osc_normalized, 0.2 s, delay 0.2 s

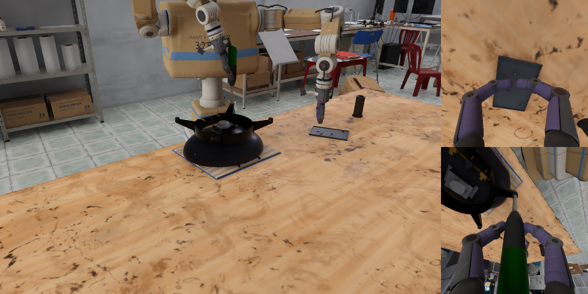R 327 -13 241, 16 33 -93, -91 42 0, 26, tips 0 -22 146, 0 21 146. L 433 328 46, 0 0 -100, -90 44 0, 5, tips 0 11 130, 0 -10 130. Base. Camera 1518 -424 542, -86 26 -43, 30 96 0

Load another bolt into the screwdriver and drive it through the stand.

[0.000, 0.000, 0.000, 0.000, 0.000, 0.000, 0.82, 0.000, 0.000, 0.000, 0.000, 0.000, 0.000, 0.000, 0.000, 0.000, 0.000, 0.000, 0.000, 0.92, 0.000, 0.000, 0.000, 0.000, 0.000, 0.000, 0.000, 0.000, 0.000]
